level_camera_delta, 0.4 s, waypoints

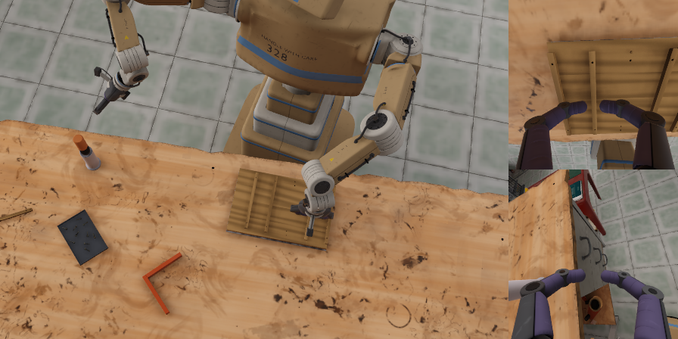R -460 1681 878, -60 79 -12, 31 37 88, 20, tips 0 -19 130, 0 18 131. L 208 1681 515, 2 99 10, -98 0 18, 16, tips 0 17 130, 0 -16 130. Base. Camera 1742, 2 93 37, 100 -2 0

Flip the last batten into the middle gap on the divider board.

R491508509499509497500i500500500 L500497500500500500501t500500500i500500500
